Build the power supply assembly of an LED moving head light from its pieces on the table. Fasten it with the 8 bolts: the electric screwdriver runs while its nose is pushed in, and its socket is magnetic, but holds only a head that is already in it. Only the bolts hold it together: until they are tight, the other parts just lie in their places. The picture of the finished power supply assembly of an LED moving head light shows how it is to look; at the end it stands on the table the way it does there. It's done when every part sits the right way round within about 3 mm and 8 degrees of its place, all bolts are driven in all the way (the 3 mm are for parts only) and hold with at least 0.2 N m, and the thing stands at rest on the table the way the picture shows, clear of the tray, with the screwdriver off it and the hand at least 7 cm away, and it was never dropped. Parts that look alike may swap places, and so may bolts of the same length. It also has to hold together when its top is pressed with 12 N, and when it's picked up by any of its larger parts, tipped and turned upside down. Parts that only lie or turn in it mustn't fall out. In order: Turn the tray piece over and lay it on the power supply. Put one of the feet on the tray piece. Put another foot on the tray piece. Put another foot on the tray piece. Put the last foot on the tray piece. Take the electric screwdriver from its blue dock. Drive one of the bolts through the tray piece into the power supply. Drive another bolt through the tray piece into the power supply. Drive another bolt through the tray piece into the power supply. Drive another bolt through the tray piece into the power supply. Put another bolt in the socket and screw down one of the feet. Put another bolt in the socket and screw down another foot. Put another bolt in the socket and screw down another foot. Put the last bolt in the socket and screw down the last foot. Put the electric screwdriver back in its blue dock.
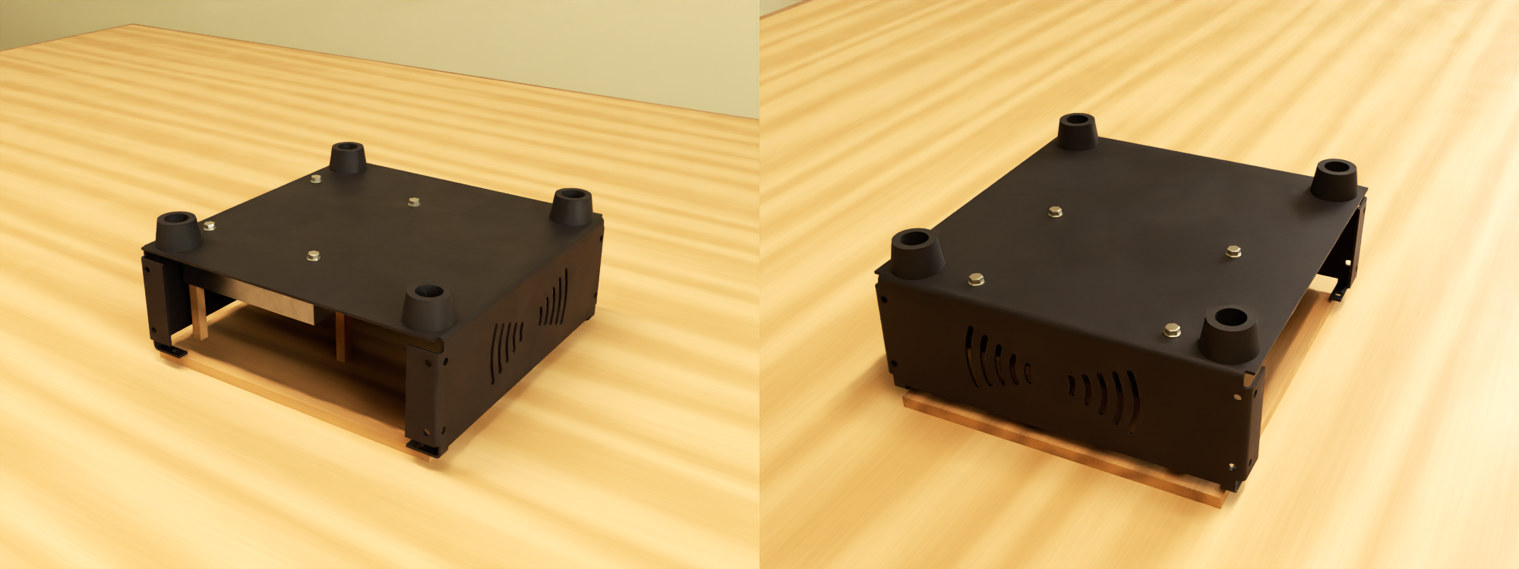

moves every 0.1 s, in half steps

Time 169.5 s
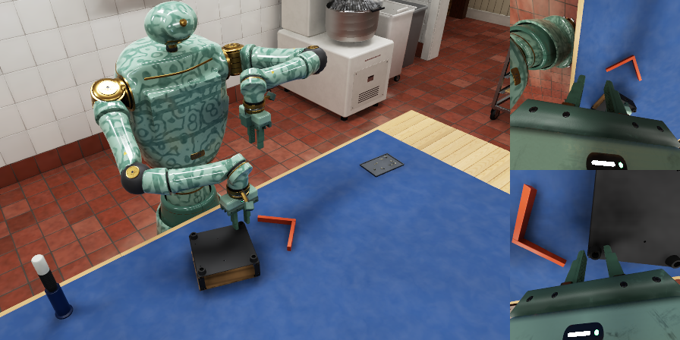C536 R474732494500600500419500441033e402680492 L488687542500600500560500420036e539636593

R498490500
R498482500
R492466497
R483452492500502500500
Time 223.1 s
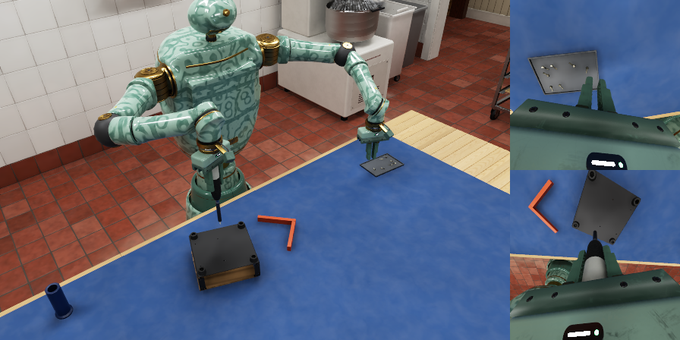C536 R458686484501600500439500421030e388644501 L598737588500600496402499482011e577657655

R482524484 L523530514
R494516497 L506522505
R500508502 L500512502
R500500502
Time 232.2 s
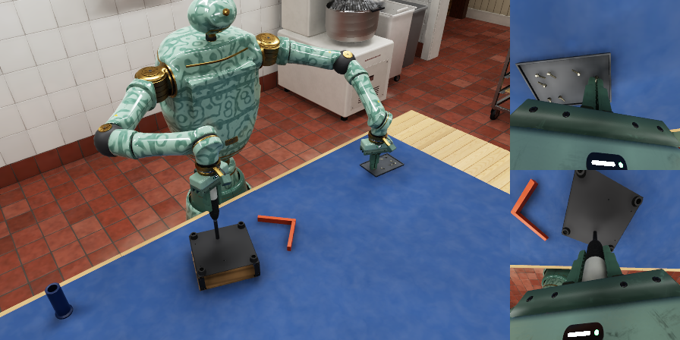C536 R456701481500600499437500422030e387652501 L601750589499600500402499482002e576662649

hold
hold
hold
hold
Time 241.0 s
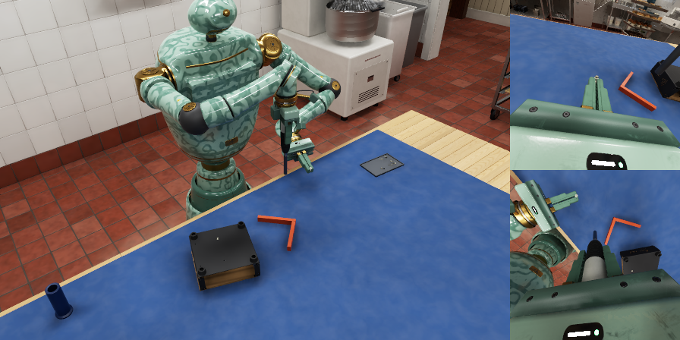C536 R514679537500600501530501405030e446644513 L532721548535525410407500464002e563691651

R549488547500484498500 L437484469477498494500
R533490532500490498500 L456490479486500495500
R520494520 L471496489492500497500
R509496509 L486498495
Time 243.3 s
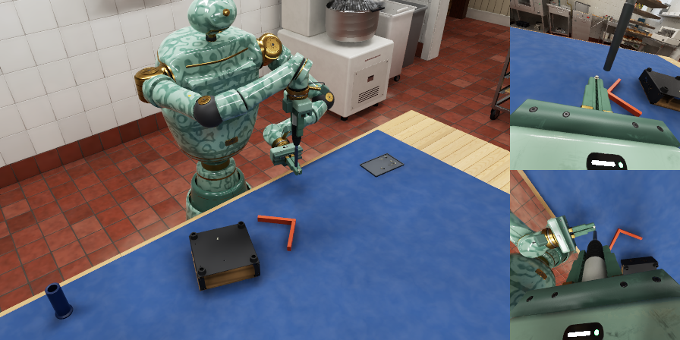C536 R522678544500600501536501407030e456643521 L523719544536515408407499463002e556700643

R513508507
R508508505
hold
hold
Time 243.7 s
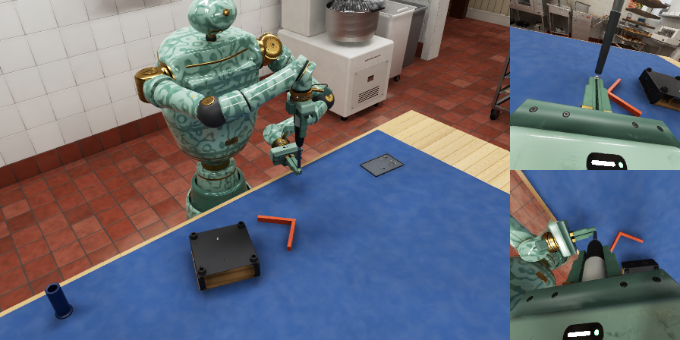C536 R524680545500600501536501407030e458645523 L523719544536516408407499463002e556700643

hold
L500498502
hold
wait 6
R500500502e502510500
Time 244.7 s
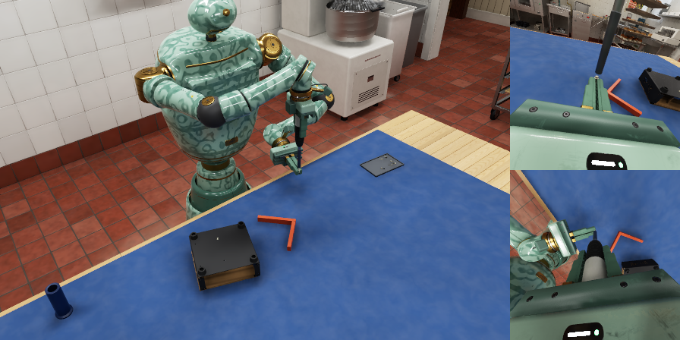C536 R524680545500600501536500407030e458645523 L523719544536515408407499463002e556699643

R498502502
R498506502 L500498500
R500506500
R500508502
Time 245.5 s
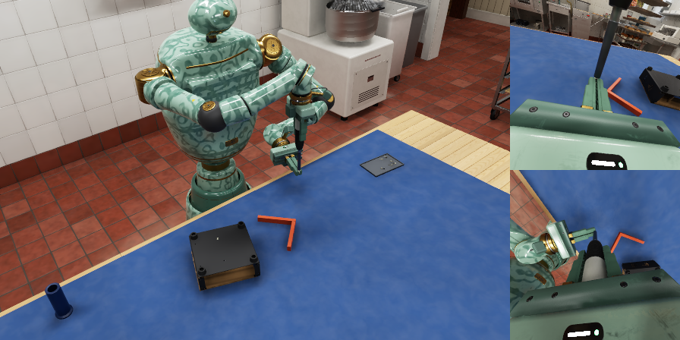C536 R524683545500600501536500407030e458648523 L523720544536517408407499463001e556700643

R498508502
R498502502
R498496502500500500500
R498496502
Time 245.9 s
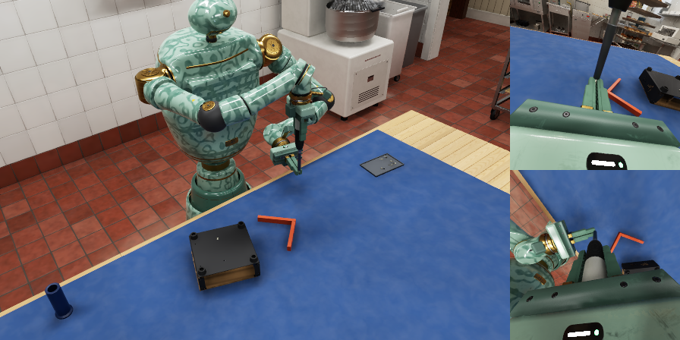C536 R524683545501600500536500407030e458648523 L523719544536516408407499463002e557700643

hold
hold
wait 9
L500498500498500498500
L500498500496500498500
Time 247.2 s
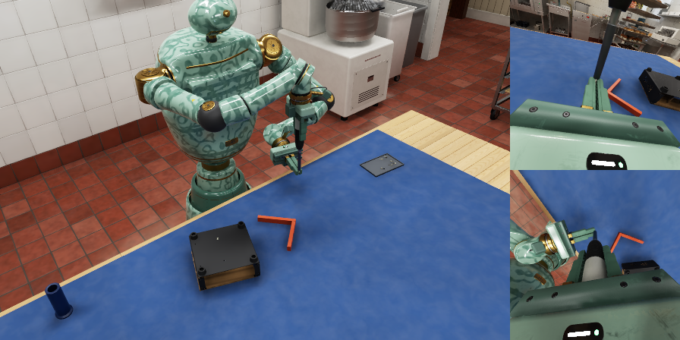C536 R524683545501600500536500407030e458648523 L523719544536515408407500463002e556700643

L500498500494500497500
L500498498488500497500
L500498498485500494500
L500498500485500494500
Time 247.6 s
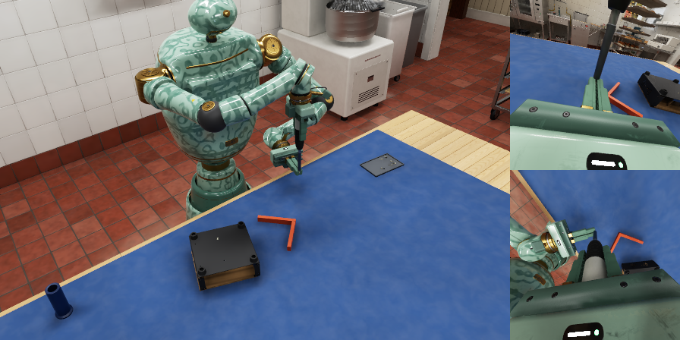C536 R524683545501600500536499407030e458648523 L524719544536507407407499464002e556701644

L498498500486500495500
L498498500490500495500
hold
L500500500498500500500
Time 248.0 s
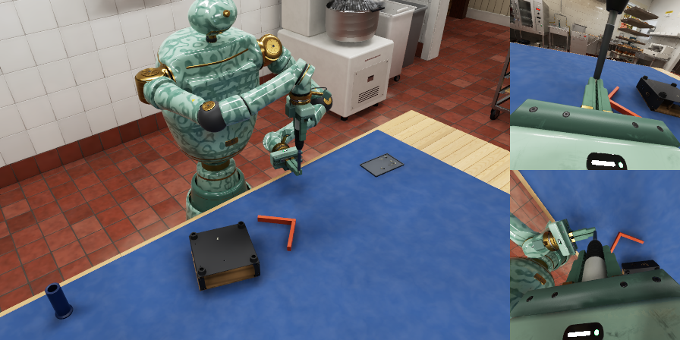C536 R524683545501600500536500407030e458648523 L523719544536499407407500464002e555702644

hold
hold
hold
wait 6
L500498500500500500514
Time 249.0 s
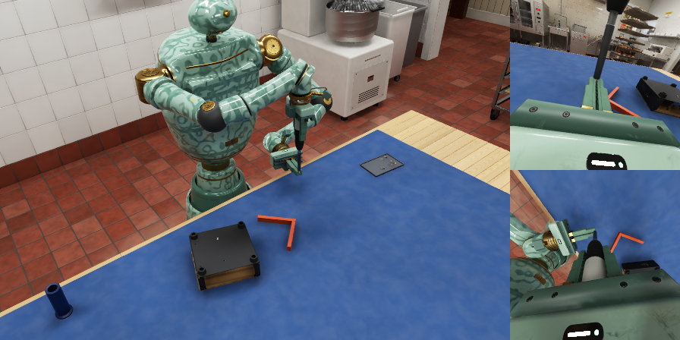C536 R524683545501600500536500407030e458648523 L523719544536499407407499464002e554702644

R500496502 L500498500500500500513
R500494500
L498500502
hold
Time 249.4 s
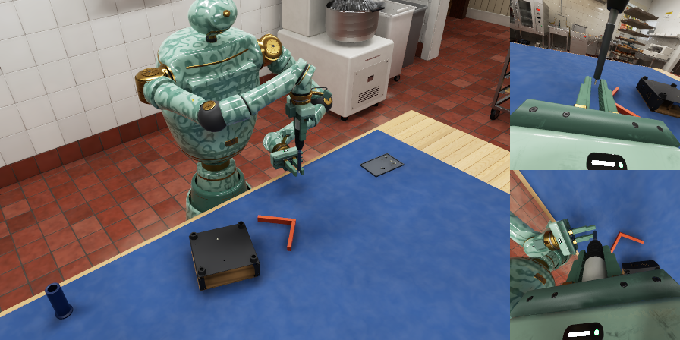C536 R524683545500600500536500407030e458648523 L524719544536499407407499464015e555702644

hold
hold
R498490502
R498480502
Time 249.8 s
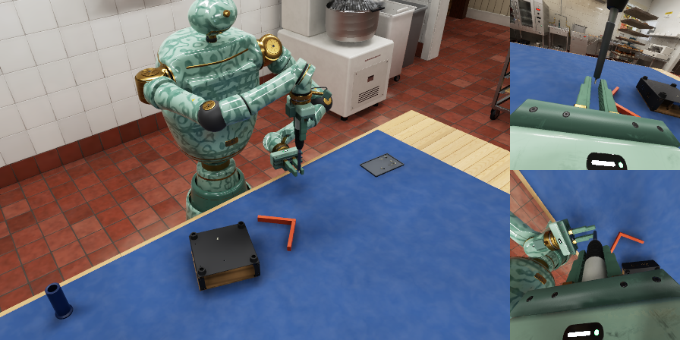C536 R524682545500600500536500407030e458648523 L523719544536499407407499464015e554702644

R498474502
R500474502
R500482500
hold
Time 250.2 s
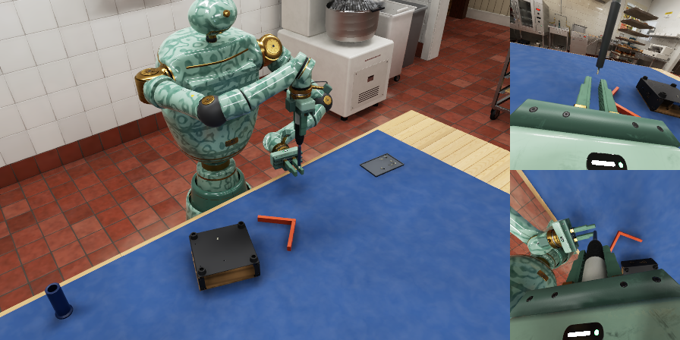C536 R524678545500600500536500407030e458644523 L523719544536499407407499464015e554702644

hold
hold
hold
hold
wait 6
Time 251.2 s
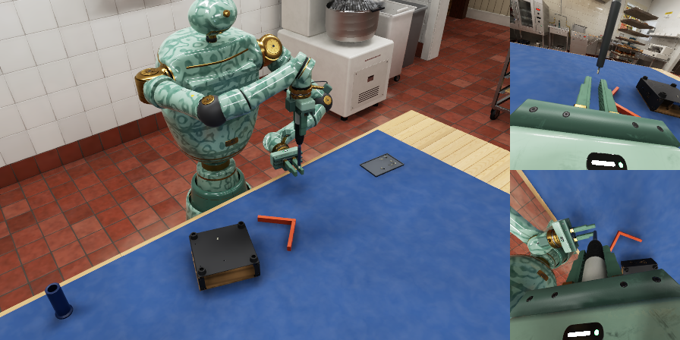C536 R524678545500600500536500407030e458644523 L523719544536499407407499464015e554702644

hold
hold
hold
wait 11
L500498500500500500496
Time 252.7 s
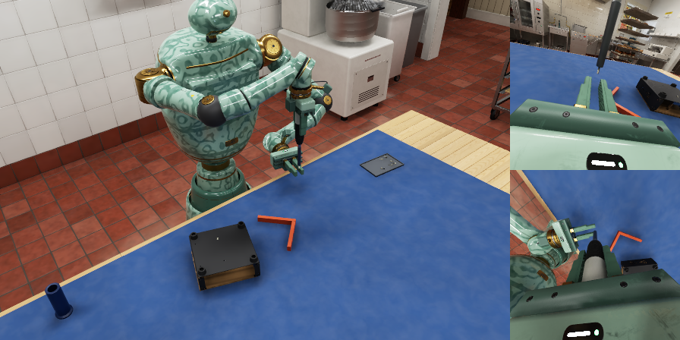C536 R524678545500600500536500407030e458644523 L523719544536499407407499464015e554702644

R494496497 L497498506
R489496493500502500500 L495500514
R476498483500504500500 L503502526502500502500
R463500472500508500500 L518504540505500507500
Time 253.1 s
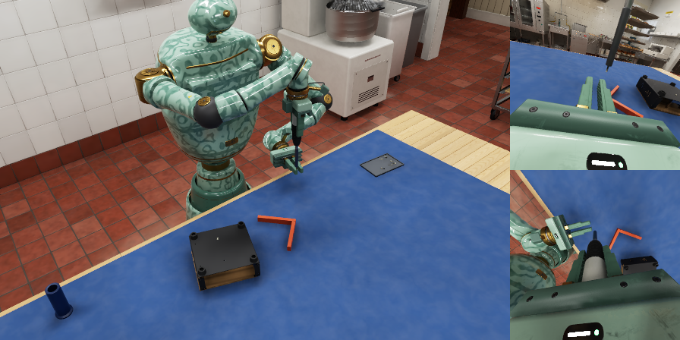C536 R521678542501600500534500406030e456644521 L524719548536500407407499464011e555702646

R446502458500514500500 L544508545511500513500e531460548
R433502449500518500500 L568512541516498522500
R424502442500522502500 L586516539523496531500
R420502437500526502500 L592518540528496535500
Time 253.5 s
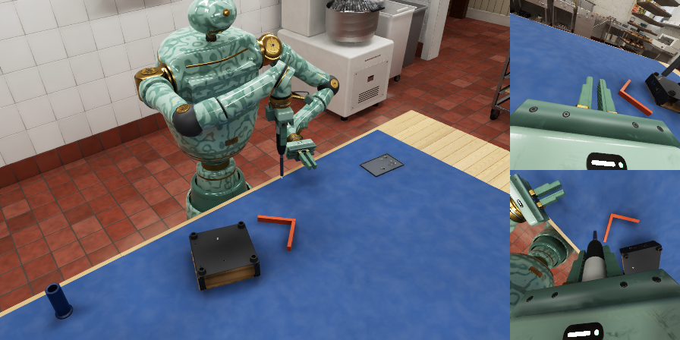C536 R507679531501600500520500402030e442644511 L539723557536520409409487461011e563691658

R418500437500530500500 L595516538532494538500
R418502437500532500500 L592518540536490542500
R418502437502532502500 L590518542538486544500e530410537
R418502437502534502500 L592520544540484544500
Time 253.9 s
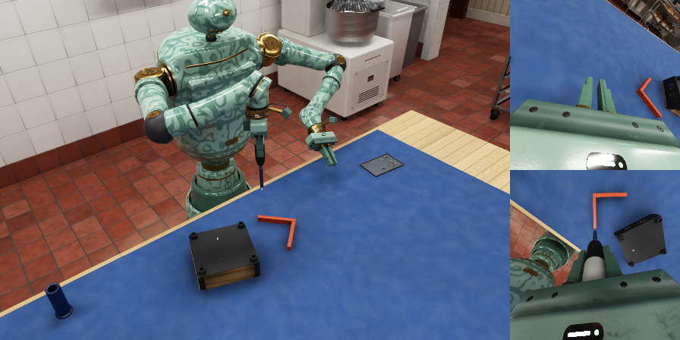C536 R490680517501600500497500400030e423644502 L559727565531553421419471449011e571673668

R418502437500536502500 L594520544542482543500
R418504437500536502500 L594518546544478543500
R418504437500534500500e414510493 L591516548544474541500
R416504435500534500500 L590516548544474539500
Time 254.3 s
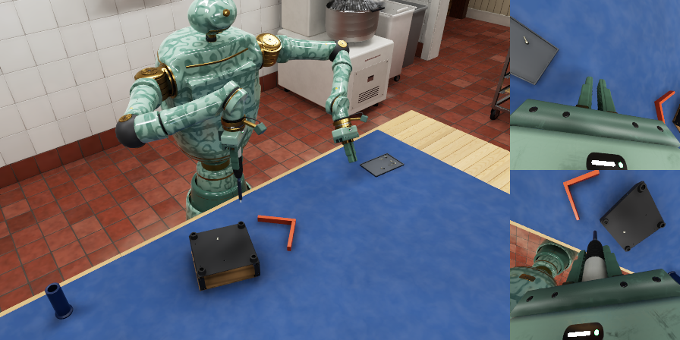C536 R472681504501600500472500404030e404644499 L579730574522581446439468428011e573660672

R416504435500534502500 L590516548544474537500
R418504435500532502500 L587516549543472533500
R420504435500530500500 L587516551543474527500
R418504435500528500500 L589514550542476524500
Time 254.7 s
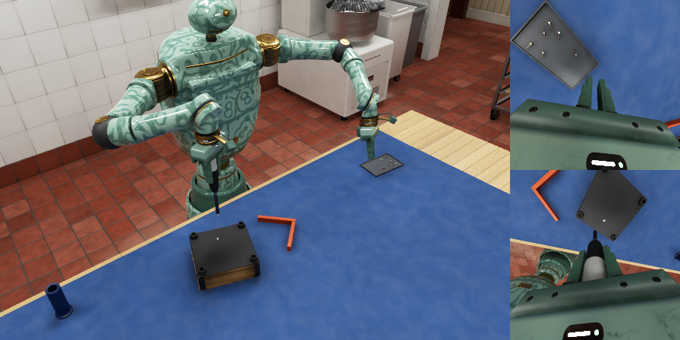C536 R455683490501600500450501413030e387646501 L599734584509597476460481410011e575657665

R420506437500526502500 L586512545536478520500
R426506442498522502500 L582514543533480515500
R439514453498516500500 L568522537525484509500
R453524467500510500500 L549530527517490506500e500512446
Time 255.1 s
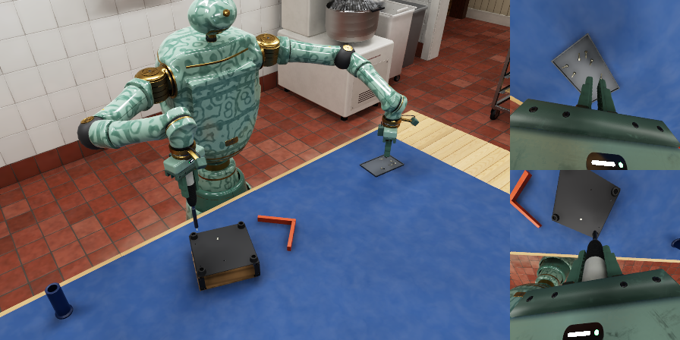C536 R441686478501600500438500421030e376647504 L615737592500600496474496404011e577658653

R472526483 L529532515
R491520493 L511526507506498499500
R500512500 L500518504
hold
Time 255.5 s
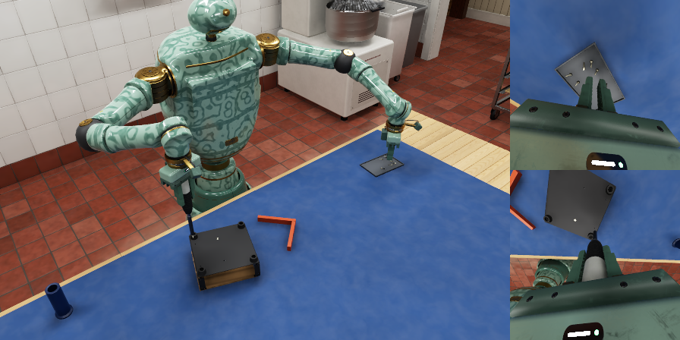C536 R439690476500600500438500422030e373650505 L617742593499600500475500403011e576661647

hold
hold
L500500502
hold
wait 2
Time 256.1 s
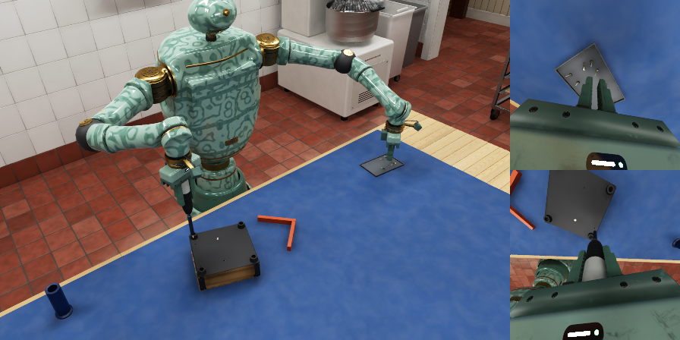C536 R439690477500600500438500422030e373650505 L617742593500600500475500403011e576661647

hold
hold
hold
hold
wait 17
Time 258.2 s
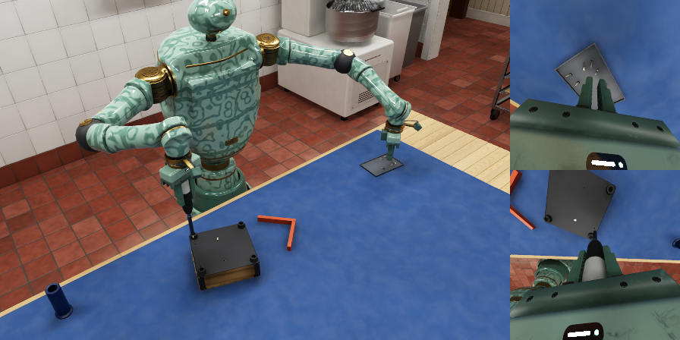C536 R439690477500600500438500422030e373650505 L617742593500600500475500403011e576661647

hold
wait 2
R498498502
R500502502 L500502502
R500508502500502500500 L500508502
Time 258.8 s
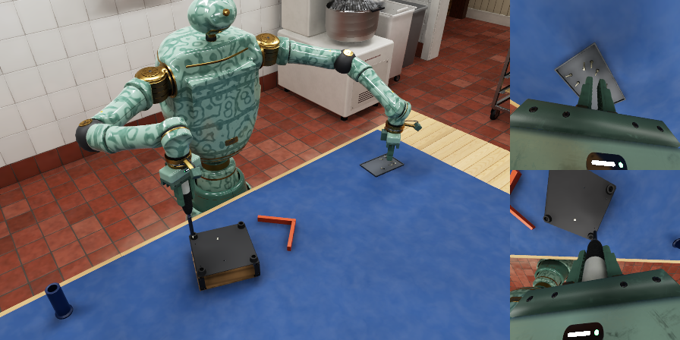C536 R439691477500600500438500422030e373650505 L617742594500600500475500403011e576661647

R502516500 L500516500
R502520500 L500522500
R502522500 L500528500
R502520502 L500528500
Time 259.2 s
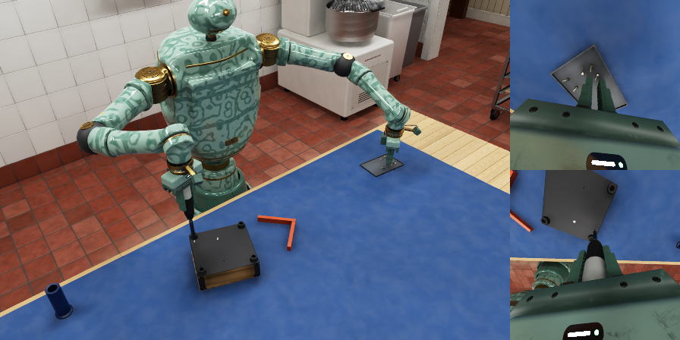C536 R439695477500600500437500422030e373652505 L618747593499600500475500403011e576663645

R500514502 L498522500
R500508502 L498512502
R498504500 L500504502
hold
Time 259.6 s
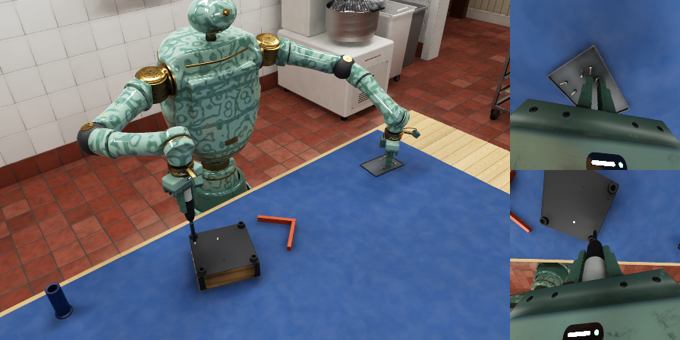C536 R439697477500600500437500422030e373653505 L617750593500600500475500403011e575665644

hold
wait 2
L500500500500500500489
hold
hold
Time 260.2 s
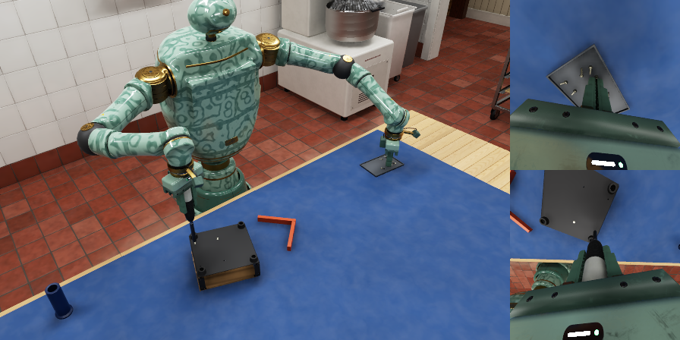C536 R439697477500600500437500422030e373653505 L617750593500600500475500403002e575665644

hold
hold
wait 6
R500504500
hold
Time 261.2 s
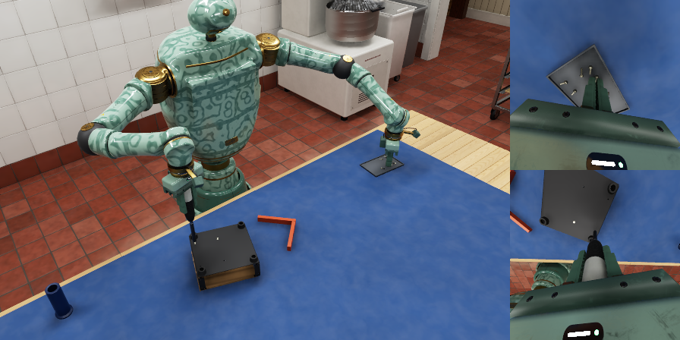C536 R439697477500600500437500422030e373653505 L617750593500600500475500403002e575665644

R500504502
R498504502
hold
R496504500
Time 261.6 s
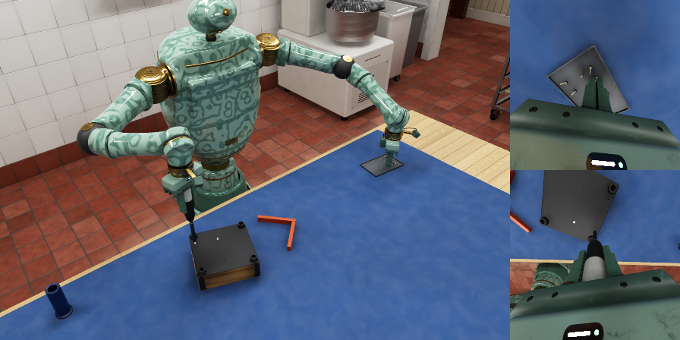C536 R439697477500600500437500422030e373653505 L617750593500600500475500403002e575665644

R496506500
R496506498
R498504498
R500504498
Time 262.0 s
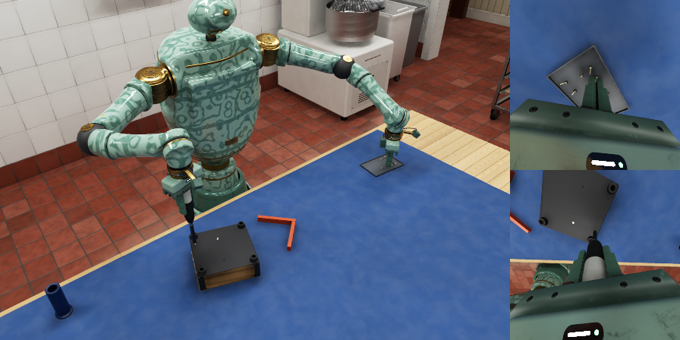C536 R439698476501600500437501422030e373654505 L617750593500600500475500403002e575665644

R502500498
R502500500
R502502502
R502504502
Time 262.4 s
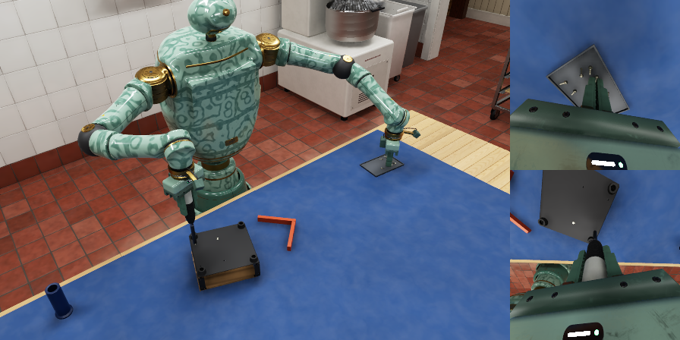C536 R439699476500600500437500422030e374654505 L617750593500600500475500403002e575665644

R502506504
R500506504
R498504504
R496504504
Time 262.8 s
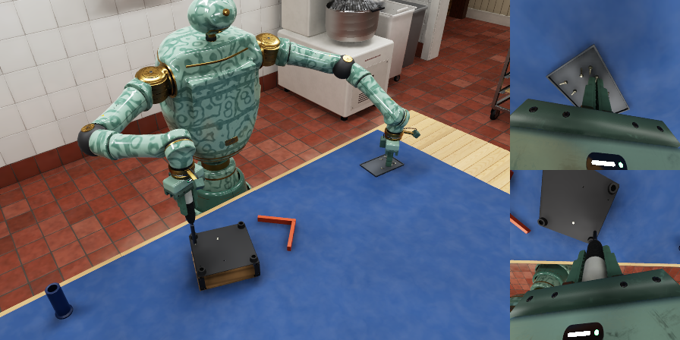C536 R439699477500600499437499422030e373654505 L617750593500600500475500403002e575665644

R496504502
R498506500
hold
R500504500
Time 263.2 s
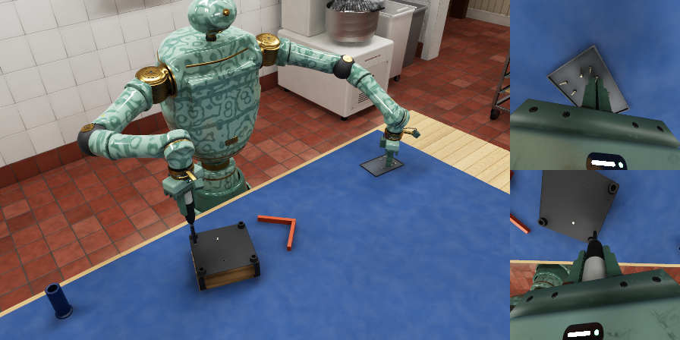C536 R439699477501600500437500422030e373654505 L617750593500600500475500403002e575665644

hold
hold
hold
Re502518502
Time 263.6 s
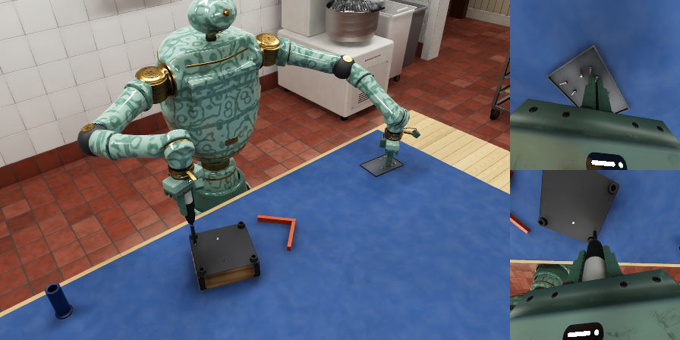C536 R439699476500600500437500422030e373654505 L617750593500600500475500403002e575665644

hold
R498508500500500500500
R498508500
R498508500
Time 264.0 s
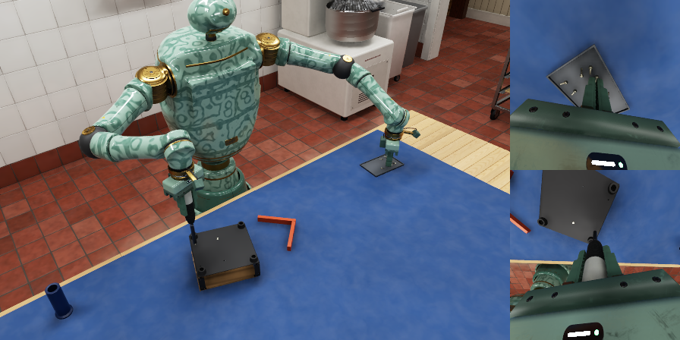C536 R439700476501600500437500422030e374656506 L617750593500600500475500403002e575665644

hold
R498508500
R498510500
hold
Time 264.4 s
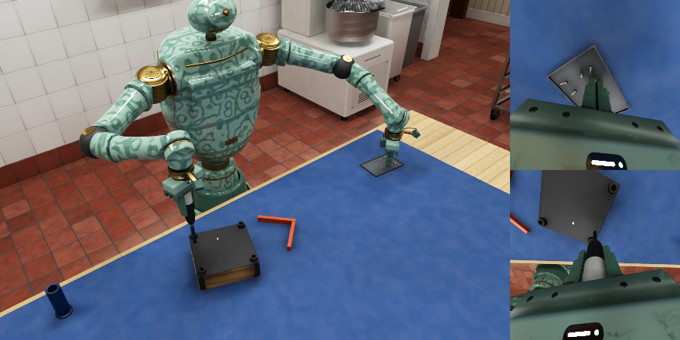C536 R439700476501600500437500422030e373657506 L617750593500600500475500403002e575665644

hold
hold
R500510500
hold
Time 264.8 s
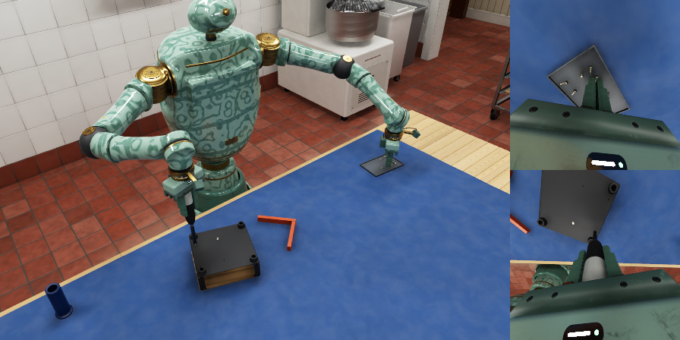C536 R439700476500600500437500422030e374657506 L617750593500600500475500403002e575665644

hold
R498510500
hold
hold
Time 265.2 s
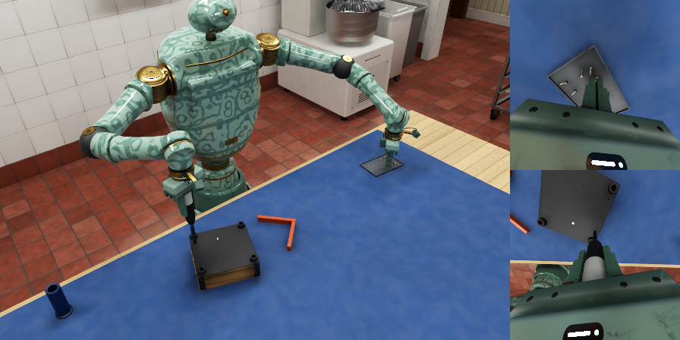C536 R439700476500600500437500422030e374657506 L617750593500600500475500403002e575665644

hold
hold
R498510500
hold
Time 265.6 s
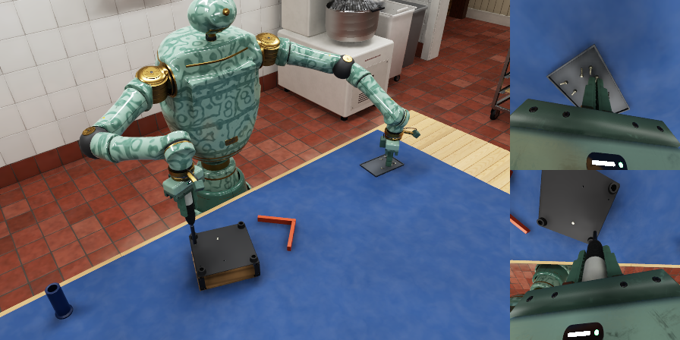C536 R439700476501600500437500422030e374657506 L617750593500600500475500403002e575665644

hold
R498510500
hold
hold
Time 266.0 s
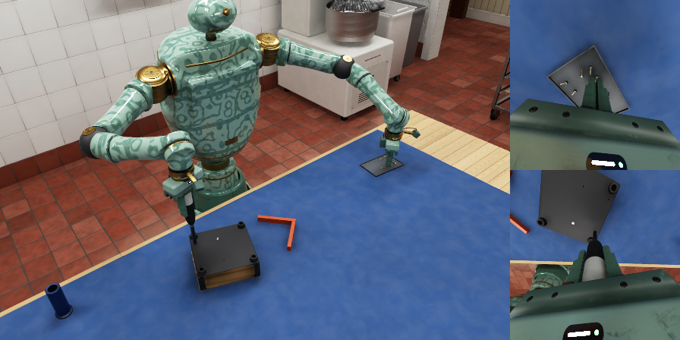C536 R439700476501600500437500422030e373657506 L617750593500600500475500403002e575665644

R498510500
hold
hold
R498510500
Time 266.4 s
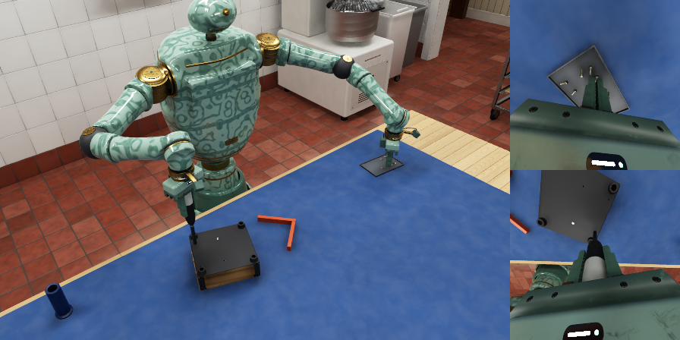C536 R439701476501600500437500422030e373657506 L617750593500600500475500403002e575665644

hold
R498512500
hold
R498510500
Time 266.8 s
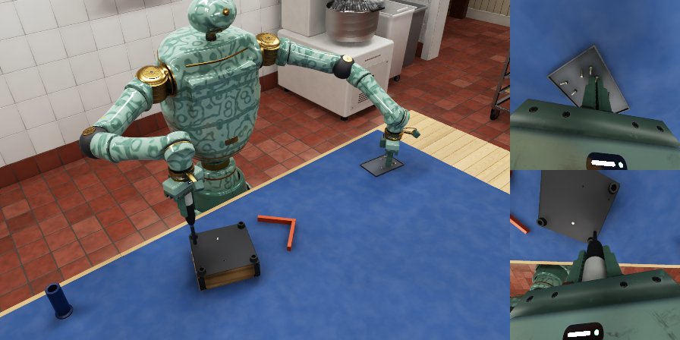C536 R439701477501600500437500422030e373657506 L617750594500600500475499403002e575665644

hold
hold
hold
R498510500
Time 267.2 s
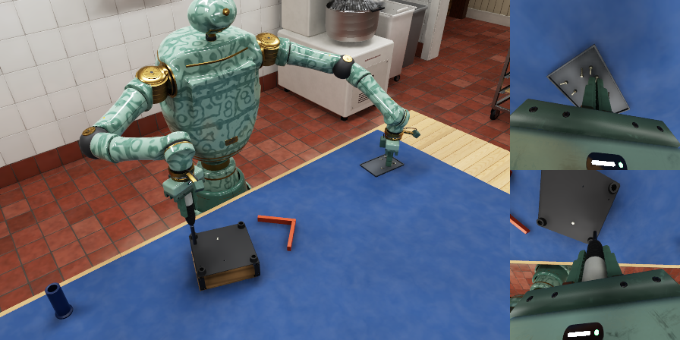C536 R439701477501600500437500422030e373657506 L617750594500600500475500403002e575665644

hold
hold
R498510500
hold
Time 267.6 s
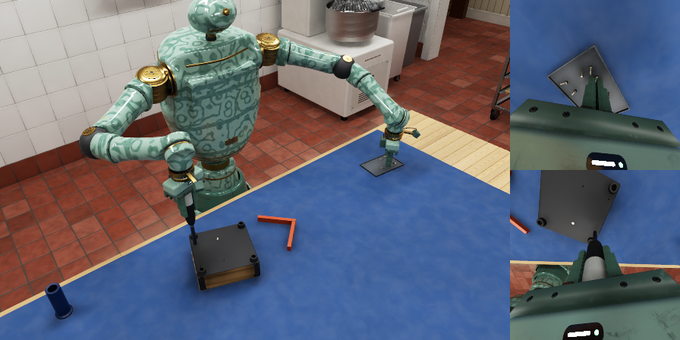C536 R439701477501600500437500422030e373657506 L617750594500600500475500403002e575665644

hold
R498510500
hold
R498512500
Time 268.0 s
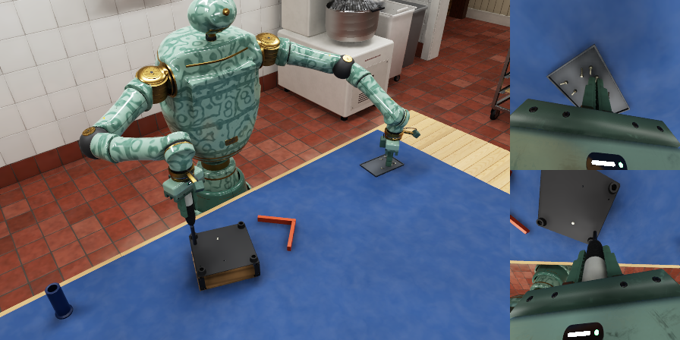C536 R439701477501600500437500422030e373657506 L617750594500600500475500403002e575665644

hold
R498510500
hold
hold
